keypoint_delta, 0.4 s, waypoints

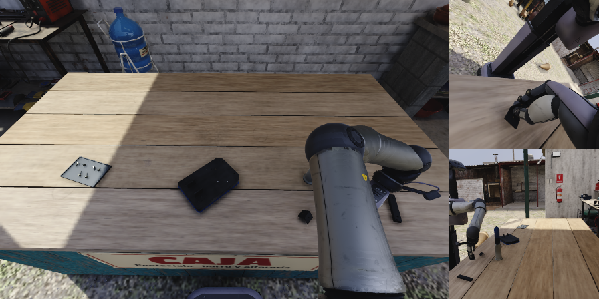R 381 552 216, 0 100 -1, -81 0 -59, 0, tips 13 33 104, 20 43 105, 5 44 105, -9 36 47. Base. Head 0 50. Camera 604, 0 77 64, 100 0 0

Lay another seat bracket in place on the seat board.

R481500509499500501499500501t502511496i498495498m499495497r500499500 B496487493
